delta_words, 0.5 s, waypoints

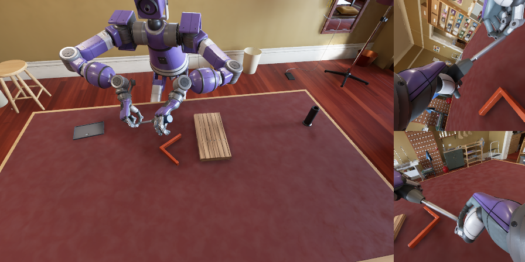R -262 698 695, 66 73 -19, -38 11 -92, 0, tips 18 42 105, 19 54 107, 7 45 62, -11 43 56. L -123 645 599, 12 82 -56, 76 29 58, 0, tips 19 -68 114, 22 -74 125, 5 -42 121, -13 -61 121. Base. Camera 789, 1 73 68, 100 -2 0

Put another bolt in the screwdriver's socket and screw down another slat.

R right 1 up 1 away 3 tipaway 13 ccw 9 tipright 7t500503499i501495496m500500501r500500500 L away 1 tipaway 0t503480485i499510498m500506497 B500500500
